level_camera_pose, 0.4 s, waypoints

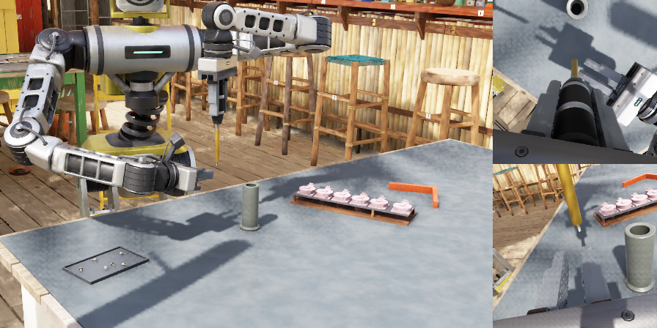R -87 455 1436, 60 19 78, 79 2 -61, 15. L -58 304 1456, 0 100 0, -39 0 -92, 30. Base. Camera 589, 1 29 96, 100 -2 0
R478614609560519578579502439015 L486576614500600500461500408030 B500500500

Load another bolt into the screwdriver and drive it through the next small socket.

R473615602558533575565537434010 L511581622501600500461500408000
